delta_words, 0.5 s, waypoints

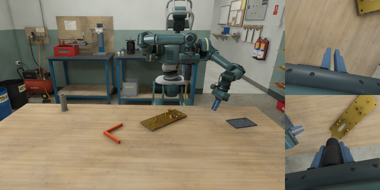R 269 296 1092, 0 100 1, -100 0 -6, 37. L 443 500 1055, -28 96 -5, -18 -1 98, 10. Base. Camera 1347, 0 37 93, 100 0 0

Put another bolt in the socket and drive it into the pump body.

R right 9 up 1 away 6 tipnear 1 tipright 1 close 10 L right 123 down 19 near 3 tipaway 8 ccw 12 tipright 27 open 3 B500500500
